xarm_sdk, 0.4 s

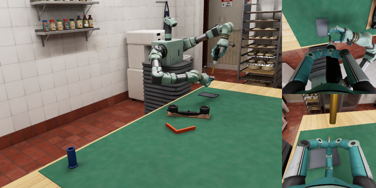R 482 -57 135, 16 93 -34, 83 -31 -47, 0, tips 0 -7 132, 6 5 132, -7 4 131. L 519 -8 320, -15 -27 -95, 50 -85 17, 30, tips 0 -9 137, -6 -17 142, -41 3 143. Base. Camera 1355 -1929 671, -63 72 -30, 76 65 -5
right.set_servo_cartesian([482.0, -56.6, 135.3, -125.5, -54.6, 20.6])
right.set_gripper_position(0)
right.move_thumb(0.0, -7.3, 132.0)
right.move_index(6.2, 4.6, 132.1)
right.move_middle(-6.7, 4.1, 131.0)
left.set_servo_cartesian([519.5, -8.5, 320.4, 170.1, 15.2, 28.0])
left.set_gripper_position(179)
left.move_thumb(0.0, -9.1, 136.6)
left.move_index(-5.7, -17.4, 142.4)
left.move_middle(-41.4, 2.7, 143.3)
base.move(0.0, 0.0, 0.0)

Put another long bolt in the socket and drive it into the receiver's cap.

right.set_servo_cartesian([481.9, -56.5, 135.3, -125.5, -54.6, 20.6])
right.move_thumb(0.0, -4.3, 130.0)
right.move_index(3.2, 1.7, 129.1)
right.move_middle(-4.1, 2.9, 129.7)
left.set_servo_cartesian([520.4, -3.7, 303.2, 168.9, 18.2, 27.6])
left.set_gripper_position(89)
left.move_thumb(0.0, -17.4, 130.2)
left.move_index(-26.9, 15.4, 114.4)
left.move_middle(2.6, 1.1, 127.6)
